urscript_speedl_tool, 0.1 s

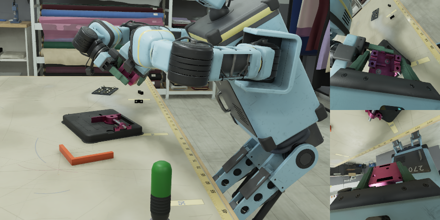R -115 283 1345, 76 60 -25, 25 7 96, 65. L -110 261 1353, -25 62 75, 76 60 -25, 83. Base. Camera 488, 1 28 96, 100 -4 0

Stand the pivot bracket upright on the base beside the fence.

speedl(in_tool([0.000, 0.000, 0.000, 0.00, 0.00, 0.00]), a=5) # right
rq_move(128) # right
speedl(in_tool([0.000, -0.001, 0.006, 0.00, 0.00, 0.00]), a=5) # left
rq_move(63) # left
set_base([0.000, 0.000, 0.00])
